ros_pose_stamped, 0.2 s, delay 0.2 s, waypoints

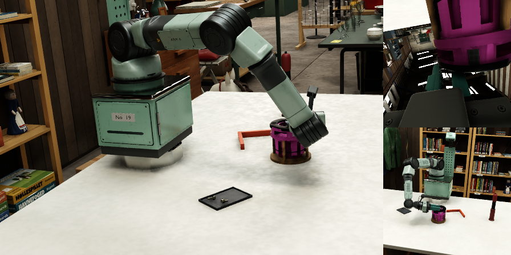R 466 95 128, -28 95 -14, -96 -28 0, 19. Camera 847 -1475 603, -41 86 -29, 91 40 -8
pose: {position: {x: 0.4661, y: 0.0951, z: 0.1277}, orientation: {x: -0.604, y: 0.452, z: 0.523, w: 0.395}}
gripper: {position: 0.0189}

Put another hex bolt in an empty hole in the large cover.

pose: {position: {x: 0.4661, y: 0.0951, z: 0.1317}, orientation: {x: -0.606, y: 0.455, z: 0.521, w: 0.393}}
gripper: {position: 0.0190}
